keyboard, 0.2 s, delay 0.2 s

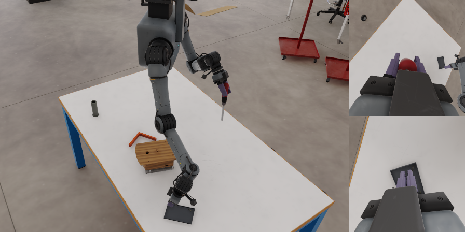R 21 1450 1031, -28 95 15, 35 -5 94, 7. L 324 1097 1527, 42 78 -46, -53 -20 -82, 39. Base. Camera 2277, 2 64 77, 100 -3 0

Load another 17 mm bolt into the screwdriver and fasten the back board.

R> a3 f6 w9 k1 e5 j1 z2 L> x39
